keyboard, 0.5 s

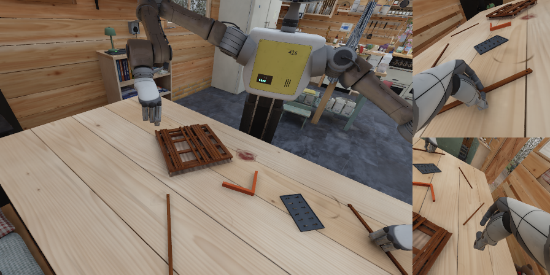R -149 347 567, 0 100 0, 40 0 -92, 8, tips 17 34 122, 18 68 124, 7 47 80, -11 44 71. L 645 602 326, -2 96 28, 100 0 8, 0, tips 18 -39 122, 20 -61 123, 7 -47 73, -11 -44 65. Base. Camera 605, 5 57 82, 100 -9 0

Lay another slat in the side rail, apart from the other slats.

L> r4 thumb 0 -1 0 middle 0 -1 -4 ring 0 -1 -3
